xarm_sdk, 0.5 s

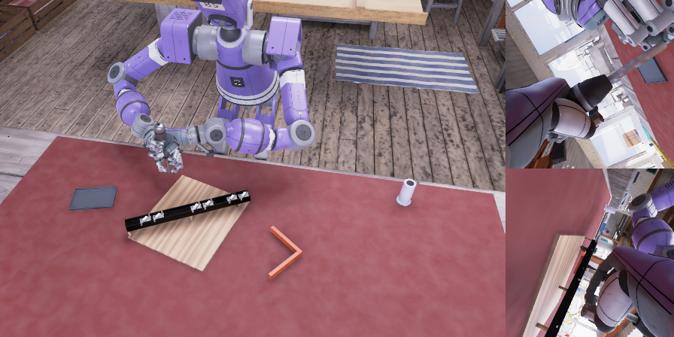R 490 -133 80, 93 26 -25, -27 96 0, 0, tips 18 39 106, 20 51 108, 7 45 64, -10 42 58. L 554 -156 215, 87 -47 -14, 46 88 -5, 0, tips 36 -63 103, 20 -36 70, 6 -35 69, -9 -32 64. Base. Camera 1408 366 1082, -70 -16 -70, -21 98 -1
right.set_servo_cartesian([490.3, -133.1, 80.1, -179.7, 75.3, -164.3])
right.set_gripper_position(0)
right.move_thumb(18.3, 39.5, 106.2)
right.move_index(19.8, 50.7, 107.6)
right.move_middle(6.9, 44.7, 64.1)
right.move_ring(-9.7, 42.1, 57.5)
left.set_servo_cartesian([553.9, -156.3, 215.1, -158.5, 81.6, 173.7])
left.set_gripper_position(0)
left.move_thumb(35.5, -63.1, 103.0)
left.move_index(19.9, -36.0, 70.2)
left.move_middle(5.8, -35.2, 69.4)
left.move_ring(-9.4, -32.0, 63.5)
base.move(0.0, 0.0, 0.0)

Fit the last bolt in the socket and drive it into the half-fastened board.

right.set_servo_cartesian([490.1, -133.0, 80.6, -179.7, 75.3, -164.4])
right.move_thumb(18.6, 43.6, 103.3)
right.move_index(19.9, 47.7, 106.5)
right.move_ring(-9.7, 41.3, 58.1)
left.set_servo_cartesian([550.4, -155.9, 214.9, -159.3, 81.4, 172.9])
left.move_thumb(34.4, -65.6, 101.7)
left.move_index(21.6, -44.0, 57.2)
left.move_middle(5.5, -43.2, 57.8)
left.move_ring(-9.4, -44.0, 54.5)
